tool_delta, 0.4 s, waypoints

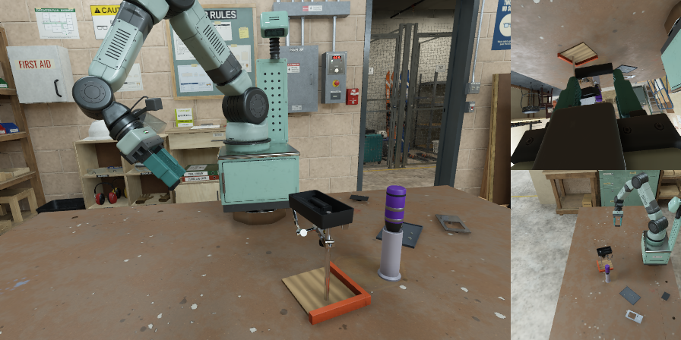R -185 149 582, 65 76 0, 0 0 100, 48. Camera 391, -1 24 97, 100 4 0

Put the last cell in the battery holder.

R372461600485500483490
